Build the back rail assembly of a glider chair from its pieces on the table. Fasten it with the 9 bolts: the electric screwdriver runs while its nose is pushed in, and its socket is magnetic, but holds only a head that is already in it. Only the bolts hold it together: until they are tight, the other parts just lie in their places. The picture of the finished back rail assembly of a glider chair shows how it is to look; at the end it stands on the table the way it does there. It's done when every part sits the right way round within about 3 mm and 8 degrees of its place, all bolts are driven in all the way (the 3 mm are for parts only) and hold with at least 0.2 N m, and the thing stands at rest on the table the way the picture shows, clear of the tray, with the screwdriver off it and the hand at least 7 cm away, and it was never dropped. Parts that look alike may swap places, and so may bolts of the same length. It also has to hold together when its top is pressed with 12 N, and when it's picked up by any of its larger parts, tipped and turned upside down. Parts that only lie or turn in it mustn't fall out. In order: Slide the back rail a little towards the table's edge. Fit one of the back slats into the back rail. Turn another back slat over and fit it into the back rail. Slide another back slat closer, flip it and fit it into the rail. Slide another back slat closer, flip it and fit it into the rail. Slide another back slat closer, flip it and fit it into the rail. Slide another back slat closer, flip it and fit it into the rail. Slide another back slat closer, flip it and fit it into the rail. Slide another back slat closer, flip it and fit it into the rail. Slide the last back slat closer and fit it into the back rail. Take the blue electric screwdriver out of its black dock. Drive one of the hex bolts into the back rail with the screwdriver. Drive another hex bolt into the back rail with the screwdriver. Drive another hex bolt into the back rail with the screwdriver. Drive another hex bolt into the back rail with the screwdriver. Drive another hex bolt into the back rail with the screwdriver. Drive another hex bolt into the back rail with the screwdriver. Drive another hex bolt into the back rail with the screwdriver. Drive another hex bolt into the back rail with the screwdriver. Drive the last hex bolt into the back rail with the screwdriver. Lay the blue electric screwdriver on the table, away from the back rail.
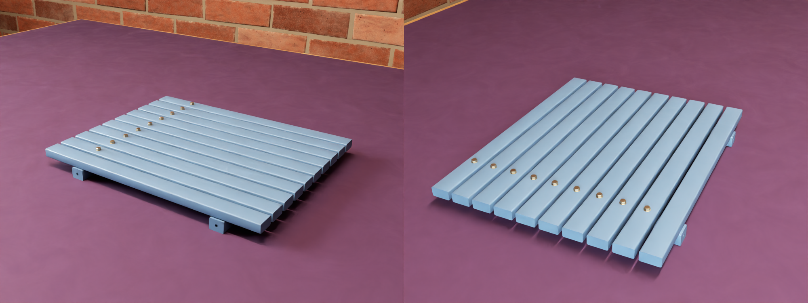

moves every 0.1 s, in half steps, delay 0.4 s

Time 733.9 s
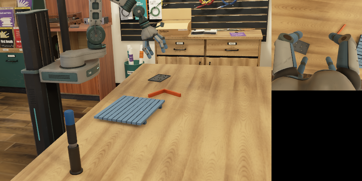C519 R525601739537592491421526444125t500425658i570500659m500569659r430500659e439503740

R454498407498518502500t500512501i482500501m500482501r518500501e483502522
R454496409498518502500t500517500i475500500m500474500r525500500e494500527
R452496407498518502500t500514499m500480499e503500525
R452498407496518501500t500499499i506500499m500506499r494500499e511500520
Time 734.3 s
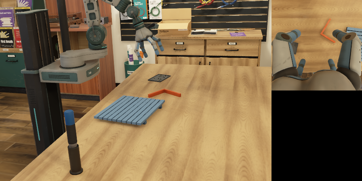C519 R515600719535593485414525455134t500423658i576500657m500576657r425500657e430503736

R452498409496518501500t500491499i516500499m500516499r484500499e518498513
R452496409496518501500t500496500i509500500m500509500r490500500
R452496407496518499500t500497500i507500500m500506500r493500500e527496494
R453498405496518499500t500502500i500500499m500501500r499500500
